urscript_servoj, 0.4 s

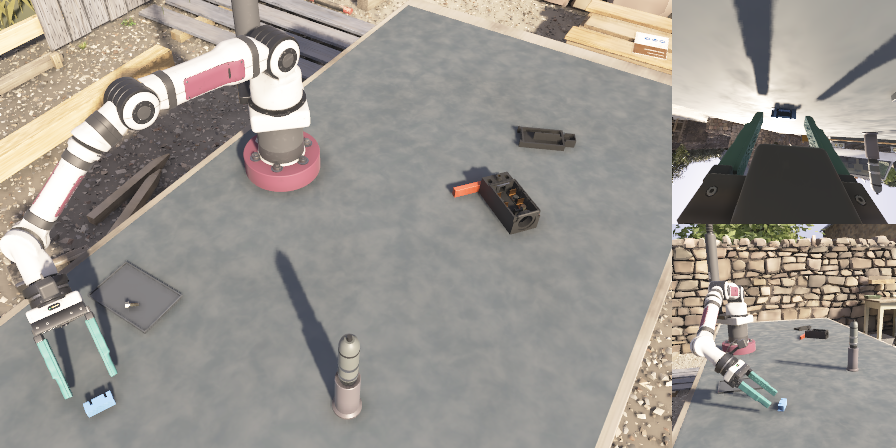R joints 145 78 49 46 71 44, -370 -488 29, 30 -75 -59, 93 38 0, 60. Camera -66 -1007 880, 13 67 -73, 98 -18 0
servoj([2.5356, 1.3678, 0.8627, 0.8023, 1.2323, 0.7600])
rq_move(63)

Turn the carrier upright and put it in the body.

servoj([2.4834, 1.4364, 0.7558, 0.8087, 1.1967, 0.8438])
